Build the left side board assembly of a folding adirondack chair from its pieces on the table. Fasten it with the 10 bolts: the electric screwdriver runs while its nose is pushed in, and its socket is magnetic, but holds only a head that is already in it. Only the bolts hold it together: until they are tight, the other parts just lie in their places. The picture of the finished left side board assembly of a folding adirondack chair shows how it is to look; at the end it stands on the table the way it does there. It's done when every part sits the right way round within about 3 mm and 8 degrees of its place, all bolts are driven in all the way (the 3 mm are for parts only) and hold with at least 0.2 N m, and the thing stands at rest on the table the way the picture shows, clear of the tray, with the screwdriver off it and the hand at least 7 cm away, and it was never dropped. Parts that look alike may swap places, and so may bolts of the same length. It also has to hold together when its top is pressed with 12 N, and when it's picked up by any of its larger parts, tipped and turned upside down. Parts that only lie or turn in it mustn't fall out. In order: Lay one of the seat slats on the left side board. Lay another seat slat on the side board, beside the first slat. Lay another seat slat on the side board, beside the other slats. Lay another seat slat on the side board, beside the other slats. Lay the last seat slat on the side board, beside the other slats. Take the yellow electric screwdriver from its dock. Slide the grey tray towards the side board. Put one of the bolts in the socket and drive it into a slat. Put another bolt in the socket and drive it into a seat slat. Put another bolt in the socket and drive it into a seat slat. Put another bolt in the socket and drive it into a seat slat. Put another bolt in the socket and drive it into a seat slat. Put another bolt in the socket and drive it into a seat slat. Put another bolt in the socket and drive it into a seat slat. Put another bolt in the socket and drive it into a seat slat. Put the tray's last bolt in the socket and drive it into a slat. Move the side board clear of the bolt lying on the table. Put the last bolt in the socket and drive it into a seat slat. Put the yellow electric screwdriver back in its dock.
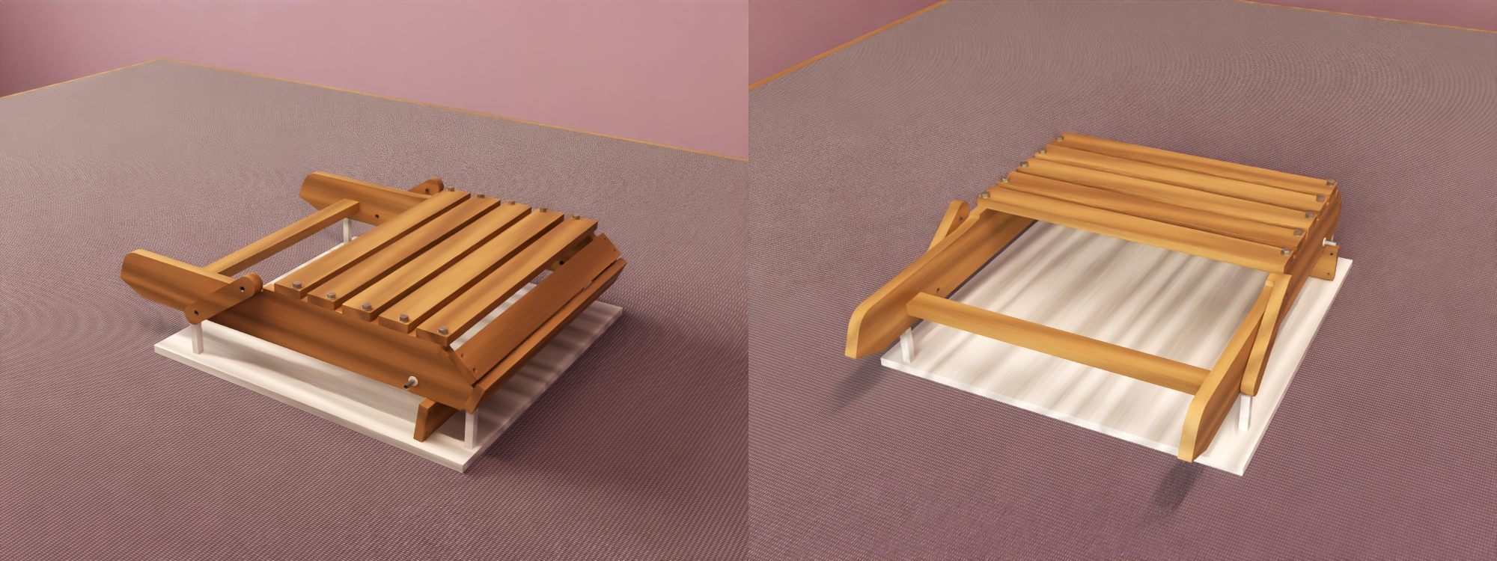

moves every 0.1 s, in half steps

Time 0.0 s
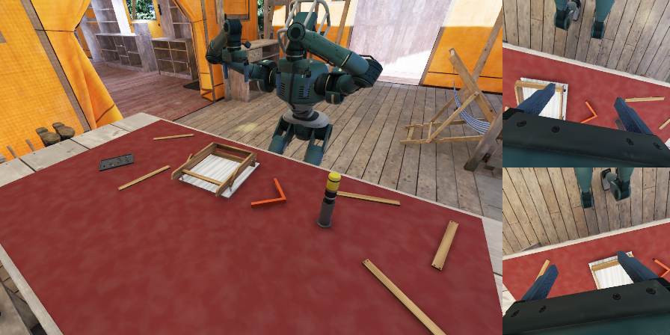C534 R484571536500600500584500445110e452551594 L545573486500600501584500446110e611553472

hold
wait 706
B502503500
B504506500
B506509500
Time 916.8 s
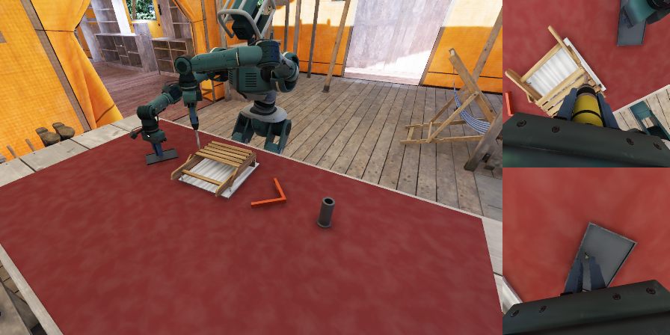C534 R390646485501600500413501549013e394594560 L443595472498600500481500598034e519535471

hold
hold
hold
hold
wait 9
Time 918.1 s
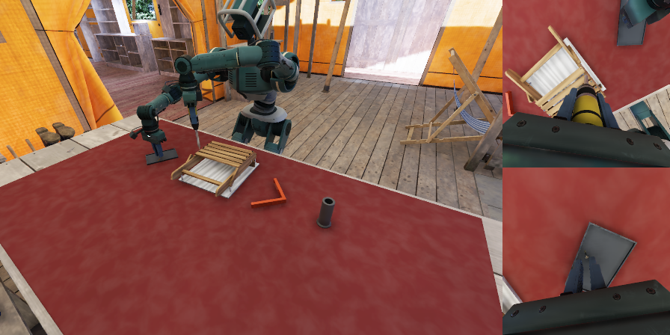C534 R390646485501600500413501549013e394594560 L443595472498600500481500598034e519535471

hold
hold
hold
hold
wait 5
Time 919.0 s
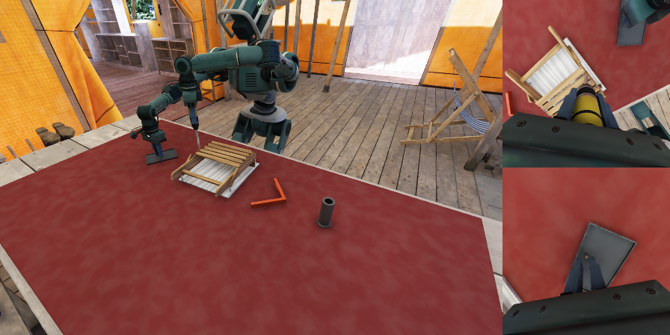C534 R390646485501600500413501549013e394594560 L443595472498600500481500598034e519535471

hold
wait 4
R500502500
R500506500500498500500 L502502501
R500512500 L502504501
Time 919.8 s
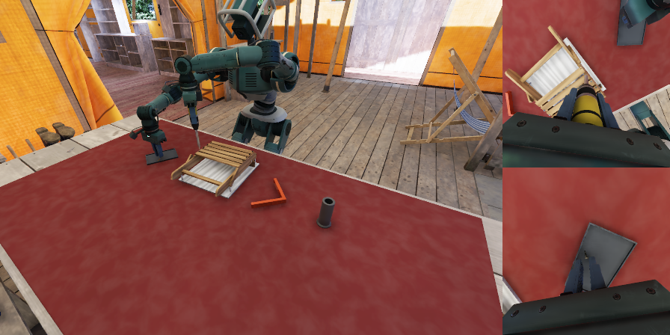C534 R390646485501600500412501548013e395594560 L444596472498600500481500598034e519535471

R502514501500496500500 L501506498
R500514503 L501506498
R499512502
R497508500499496502497 L502502501
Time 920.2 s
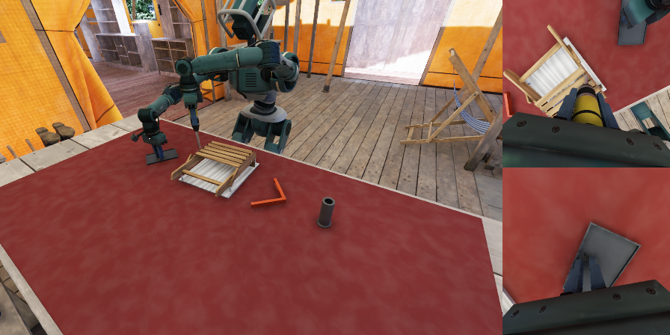C534 R390649485501600500412501547013e395595560 L444597472498600500481500598034e519536470

R497504500499484502506
R493502502500470500500
R490500502500452500500 L502498501
R487500502500440500500
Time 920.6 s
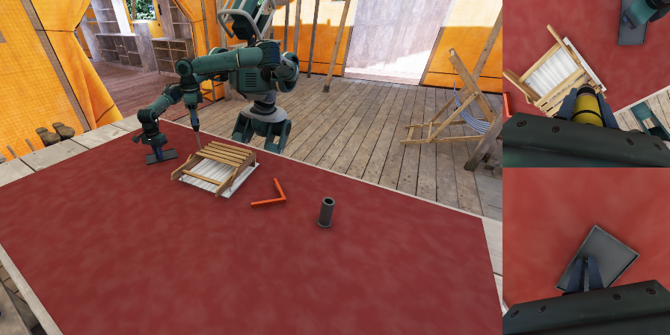C534 R389650485501600500404501527009e394595560 L444597472498600500481500598034e519536470

R486500501500434500500 L499498502
R487500500500438500500 L497498500
R490498499500456500500 L498498499
R493494499497476500500 L500498497
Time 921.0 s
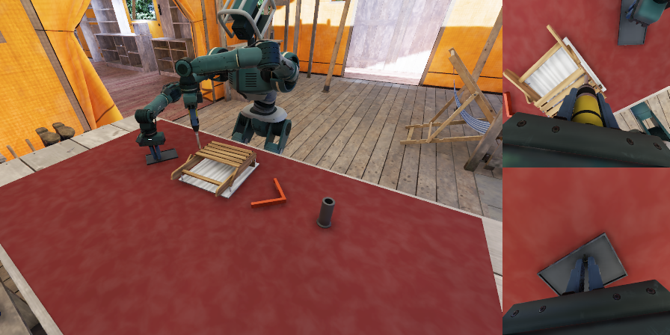C534 R386650486501600500401501486009e393593560 L444597472498600500481500598034e519536470

R498490496492494501500
R501488493480506499500e487516531 L503498500
R504488485463516497500 L503498503
R504488483453522494500
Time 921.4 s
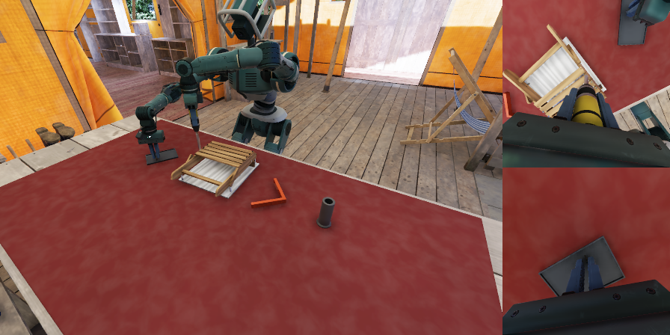C534 R386648484501599486401499488009e391595566 L444598472498600500481499598034e520536470

R503488484456520494500 L499498502
R502492488468512494500
R502496494484506497500 L500500500
hold
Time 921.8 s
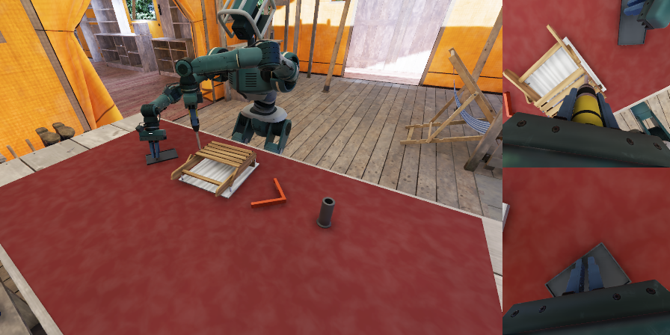C534 R386646481501593463400500498009e388600576 L444598472498600500481500598034e519536470

hold
hold
hold
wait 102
R500500500500498500500
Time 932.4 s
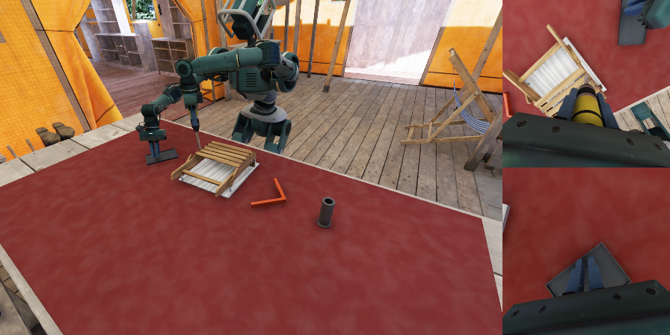C534 R386646481501593463400500498009e388600576 L444598472498600500481500598034e519536470

R500504500500492500500 L500500500
R498508499500484500500 L500504500
R498512499500480500500 L499506502
R500514497500480500500 L499508502
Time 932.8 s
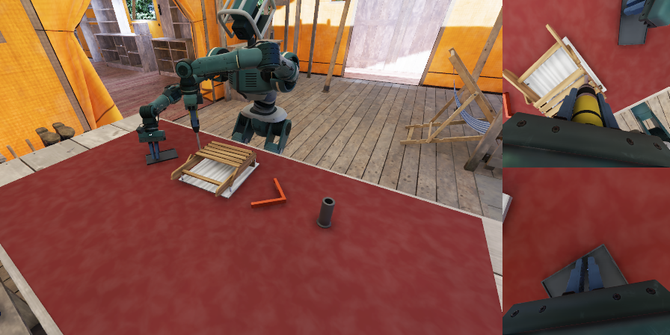C534 R386648481505593463401500487009e388600576 L444599472498600500481500598034e519537470

R501514498500488500500 L499508502
R500512500 L500506500
L500510500
R498506499 L500512500
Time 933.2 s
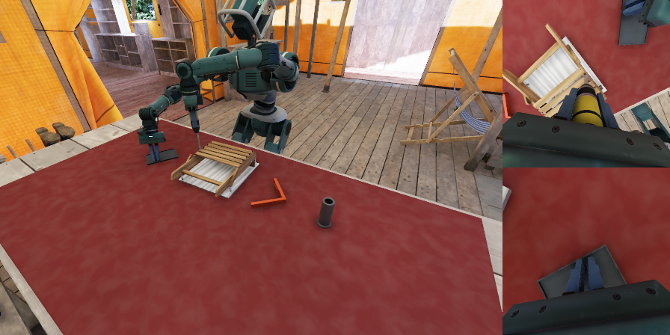C534 R386650481507593463401501483009e389600576 L444600472498600500481500598034e519537470

hold
R500502500 L500510500
hold
hold
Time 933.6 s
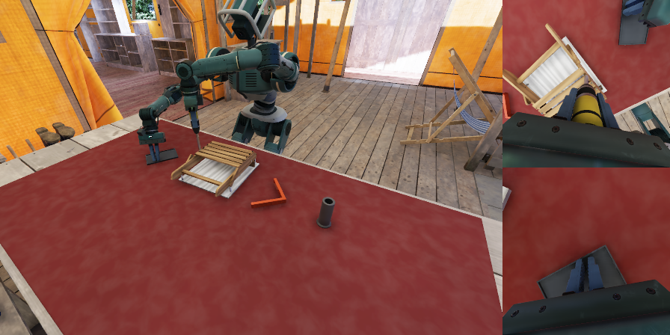C534 R386650481507593463401500483009e389600575 L444600472498600500481500598034e519537470

hold
hold
hold
hold
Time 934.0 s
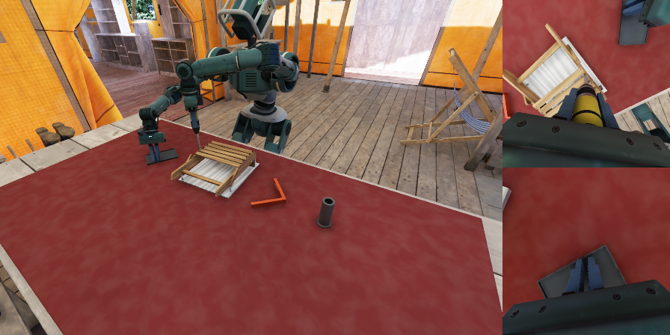C534 R386650481507593463401500483009e389600576 L444600472498600500481500598034e519537470

hold
hold
hold
hold
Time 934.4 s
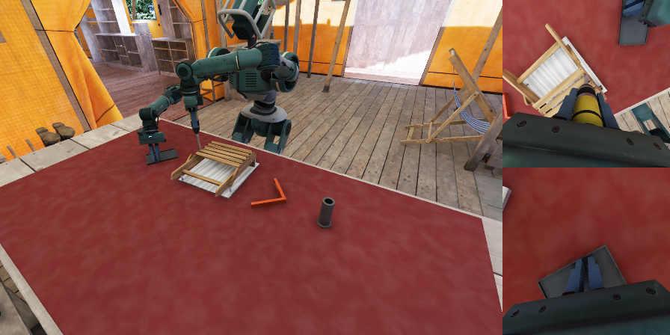C534 R386650481507593463401500483009e389600576 L444600472498600500481500598034e519537470

hold
hold
hold
hold
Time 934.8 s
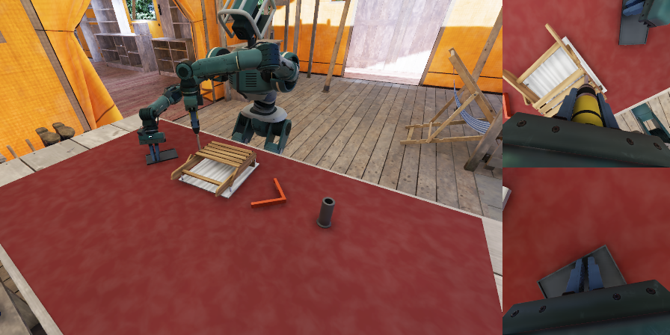C534 R386650481507593463401500483009e389600576 L444600472498600500481500598034e519537470

hold
hold
R500502500500500500497
hold
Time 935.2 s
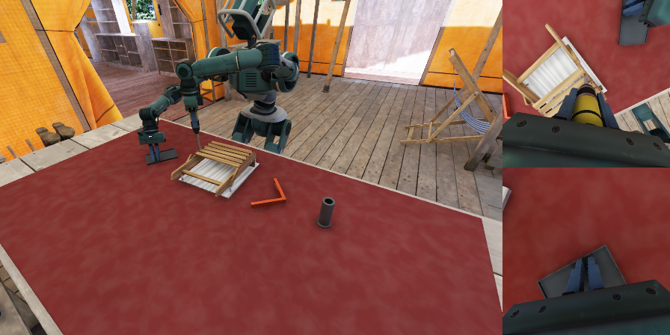C534 R386650481506593463401500483005e389600576 L444600472498600500481500598034e519537470

R500500500
R503500500500498500497
hold
R498500499500500500500
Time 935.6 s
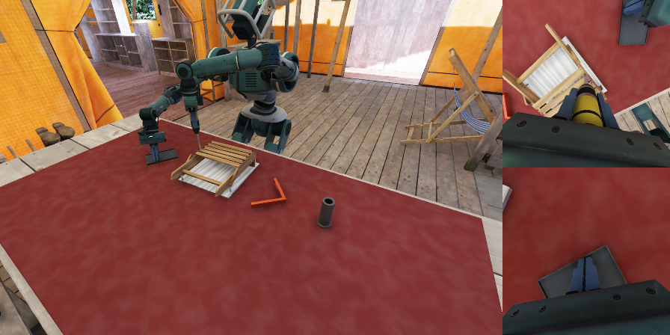C534 R386650481507593463402500482002e389600576 L444600472498600500481500598034e519537470

R498500499500500500505 L500508500
hold
R500500500
L500510500
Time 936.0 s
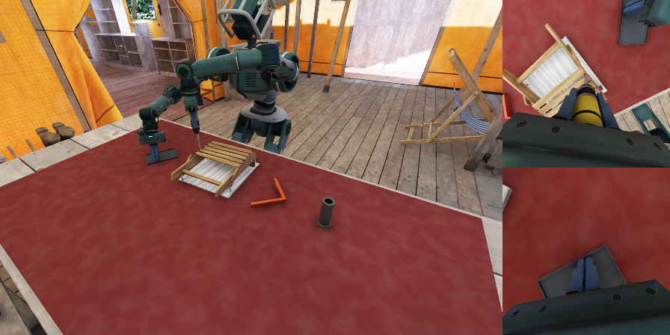C534 R386650481507593463402500482002e389600576 L444600472498600500481500598034e519538470

hold
hold
hold
L500510500
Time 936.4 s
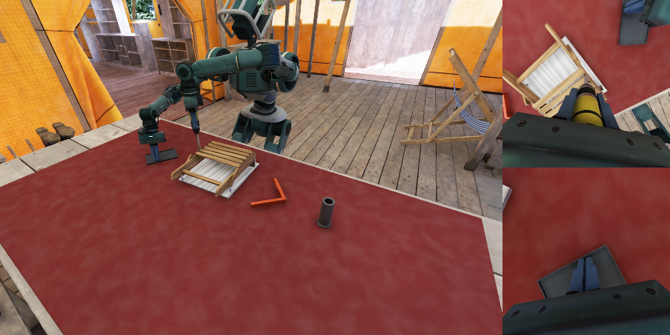C534 R386650481507593463402500482002e389600576 L444600472498600500481500598034e519538470

hold
hold
hold
hold
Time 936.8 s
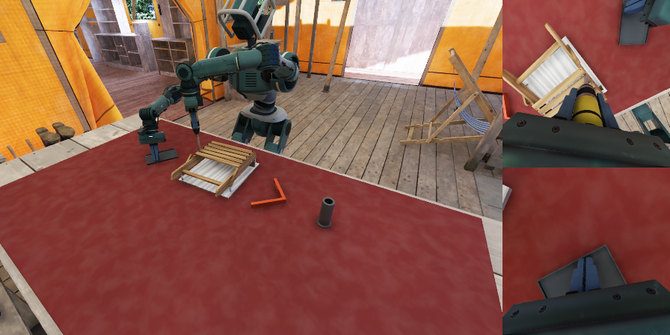C534 R386650481507593463402500482002e389600576 L444601472498600500481500598034e519538470

L500510500
hold
hold
hold
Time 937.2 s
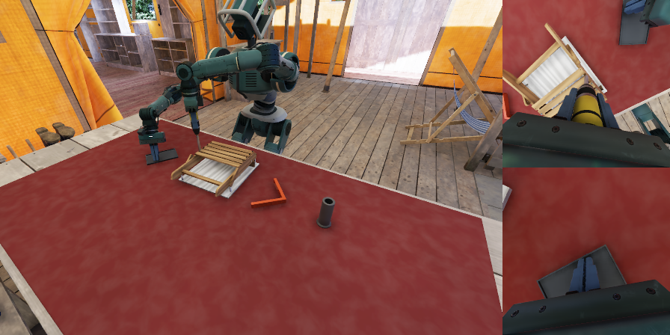C534 R386650481507593463402500482002e389600576 L444601472498600500481500598034e519538470

hold
hold
hold
hold
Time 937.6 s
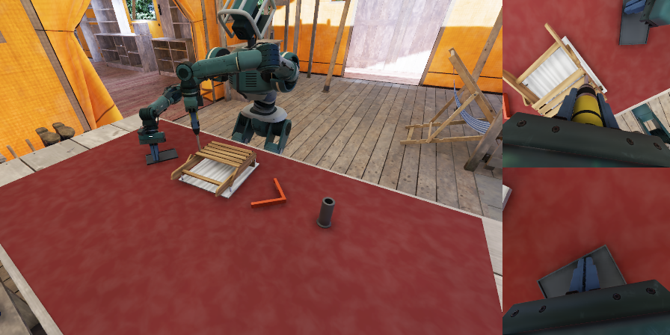C534 R386650481507593463402500482002e389600576 L444601472498600500481500598034e519538470

hold
hold
hold
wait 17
R500498500
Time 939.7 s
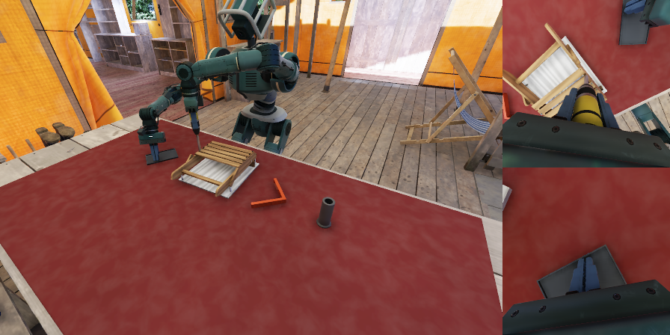C534 R386650481507593463402500482002e389600576 L444601472498600500481500598034e519538470

R500492500
R501482498501502498500
R506470500501504496500
R514462502501512490500
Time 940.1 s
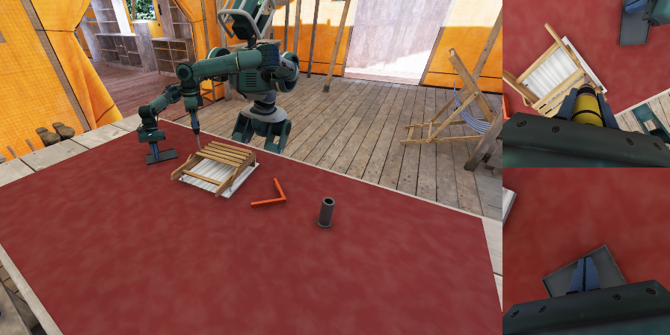C534 R387646481507593464401502484002e388599576 L444601472498600500481500598034e519538470

R526460504500524482500
R543466505501534472500
R558474510502546460500
R568478513506554453500
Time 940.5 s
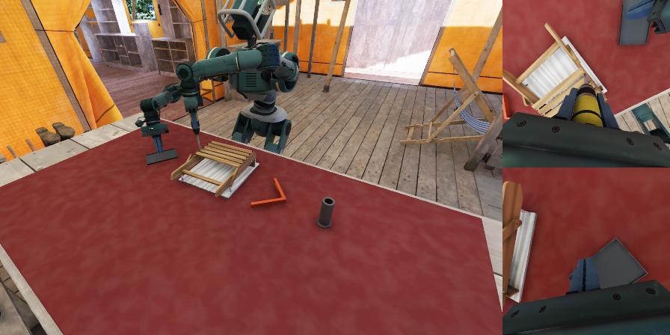C534 R395639482516591461402521508002e388600578 L444601472498600500481500598034e519538470

R572482514509556450500
R572484511513556448500
R570484510514556446500
R570484510517554446500
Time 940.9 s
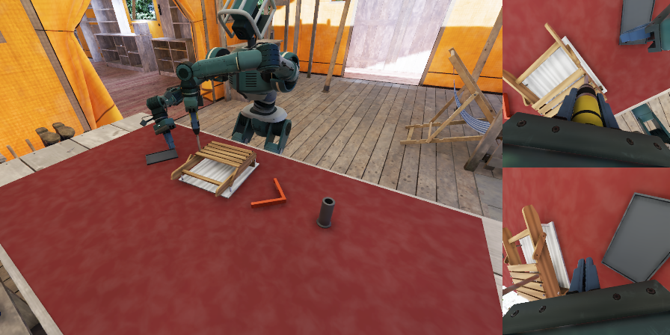C534 R410635484532585457427551546002e390605581 L444601472498600500481500598034e519538470

R569482511520554446500
R569482511523552446500
R571484513524550447500
R572484511528548445500
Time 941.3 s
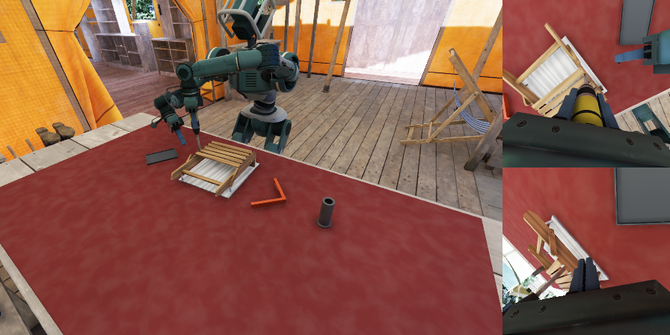C534 R425631487546576454473561574002e393610584 L444601472498600500481500598034e519538470

R573480513531548442500
R573478513534546442500e528534508
R571478513535544443500
R569480511535540446500
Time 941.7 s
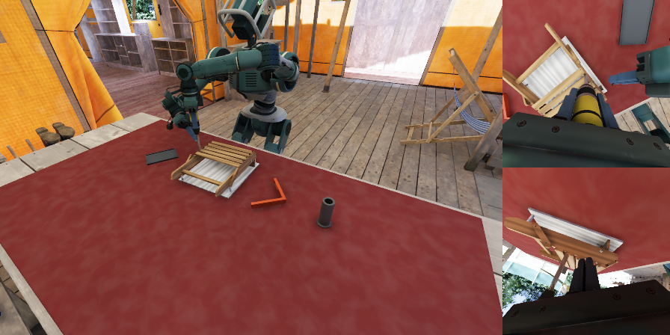C534 R440626489560565453523543587002e398617585 L444601472498600500481500598034e519538470

R569480511537536445500
R567486507534532450500
R558496500528524461500
R549506495520516473500
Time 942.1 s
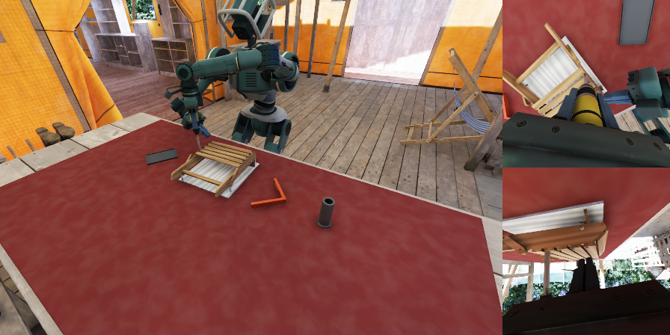C534 R453624490569553451553509585002e404622586 L444601472498600500481500598034e519538470

R539518491511508483500
R528524489505504491500
R516526493
R508520494
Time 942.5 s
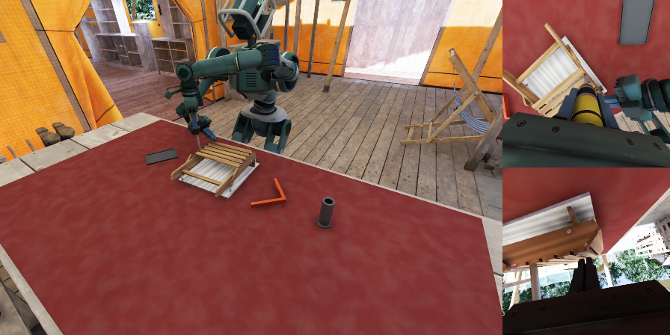C534 R459628488572550451556500583002e408626585 L444601472498600500481500598034e519538470

R503518497
R498514499
R499512502502500501500
hold
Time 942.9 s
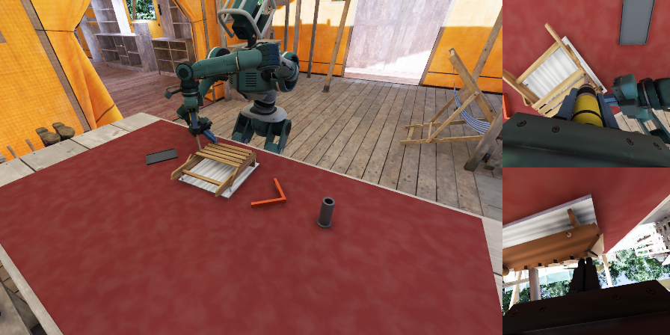C534 R460629488572549451556501583002e408626585 L444601472498600500481500598034e519538470

hold
hold
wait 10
L500504500
L499498502
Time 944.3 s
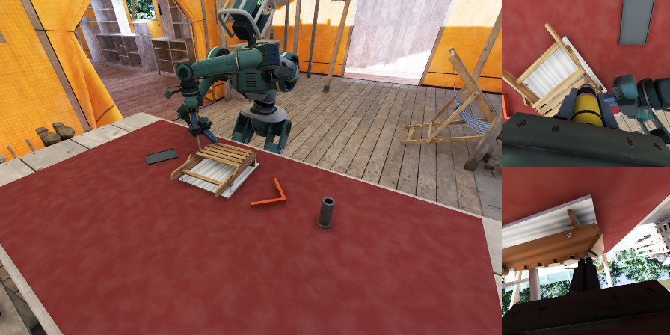C534 R460629488572549450557501582002e408626586 L444601472498600500481500598034e519538470

L500494500
L500494500
L500488500
L500484500
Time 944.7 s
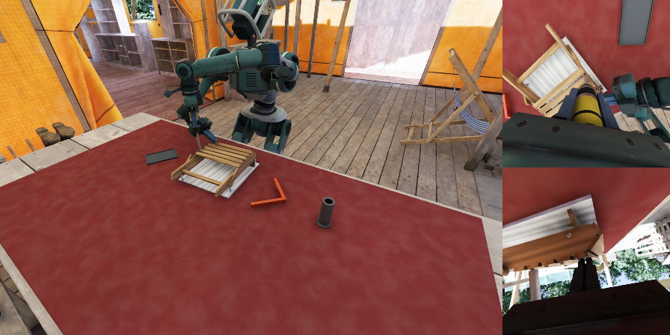C534 R460629488572549451556500583002e408626586 L444599472498600500481500598034e519537470

L500484500
L498486499
R498508499 L495482503
R497504500 L491476508
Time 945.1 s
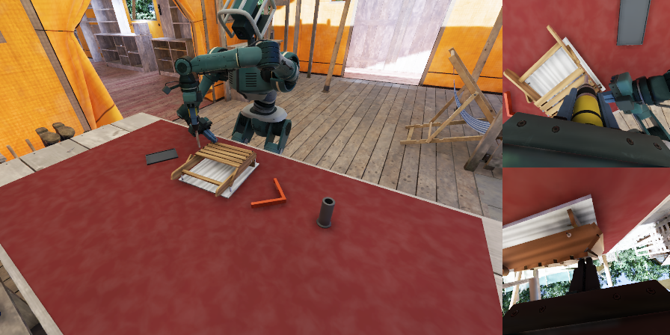C534 R460629488572549451556500583002e408626585 L443596472498600500481500598034e519536470

R492496501 L483472514
R482486500 L476470522
R461480496 L471472531
R440482494502500501500 L469474534
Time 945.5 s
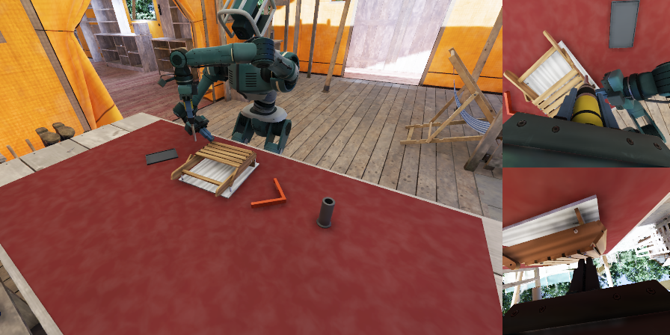C534 R454626487571550451557500583002e406625585 L438590477498600500481500598034e515534474

R418488491 L464474533
R403494491502500501500 L464476533
R403498491 L468484528e470490527
R416498491500502503500 L475492523
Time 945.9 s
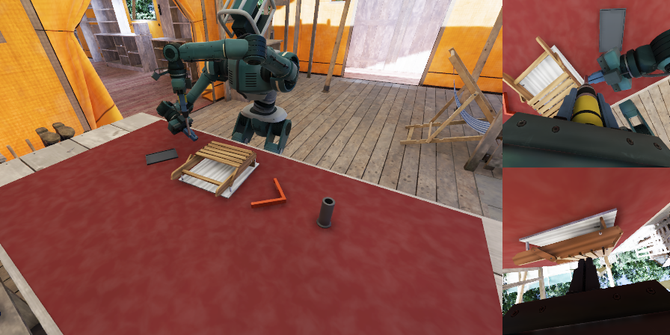C534 R435625486571551452556499583002e401619585 L431586484498600500481500598034e508532479

R440500494 L483500514
R459498496 L489504509
R476500498 L496508505
R486498498 L499506502
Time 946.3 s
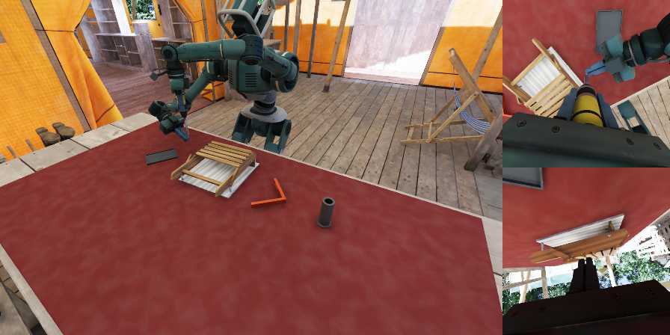C534 R427625485570552451557500582002e398617584 L429587486498600500481500598034e505532481

hold
R497500500 L500500500
hold
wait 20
L497500500500504500500
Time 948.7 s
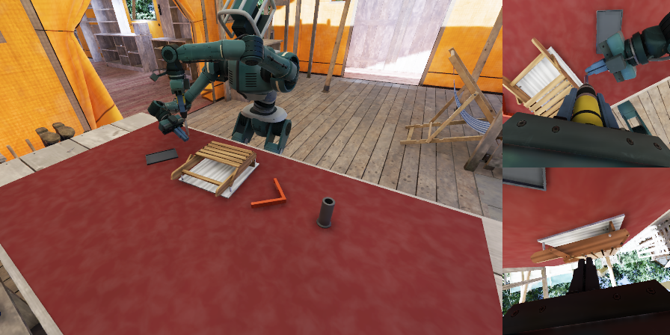C534 R426625485570552451557500582002e398617584 L429588485498600500481500598034e505533481

L494500498499510502500
L493502499500512503500
L493504499502512501500
L496504499500508500500
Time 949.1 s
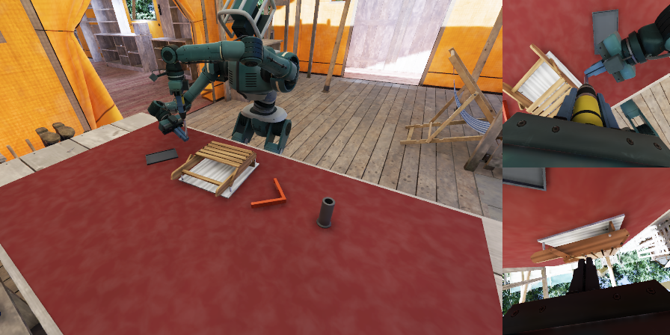C534 R427625485570552451557500582002e398617584 L428589485497600500489499599034e504534480

L497504500
hold
L500502500
hold
